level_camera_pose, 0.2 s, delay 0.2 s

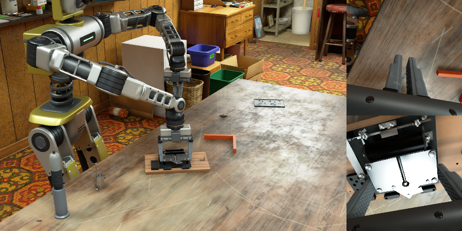R -7 816 1562, 0 100 -8, 100 1 8, 97. L 7 702 1911, 0 100 0, 97 0 -23, 9. Base. Camera 853, -1 38 92, 100 2 0
R498704640500600492600501508097 L502676728500600500597500477009 B500500500

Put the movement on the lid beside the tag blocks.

R498704640500600492600501508108 L502675728500600500597500477009
